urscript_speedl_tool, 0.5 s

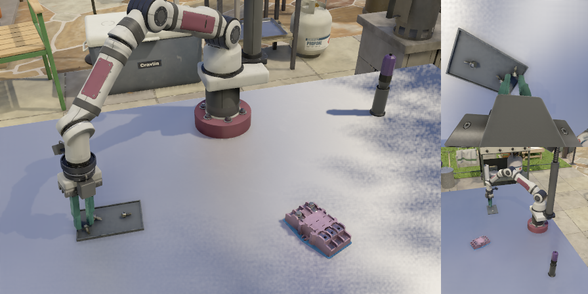R -314 720 699, -12 99 -5, -78 -12 -62, 17. Camera 744, -1 59 80, 100 1 0

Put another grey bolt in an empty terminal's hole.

speedl(in_tool([0.001, -0.001, 0.005, 0.00, 0.00, 0.00]), a=5)
rq_move(235)
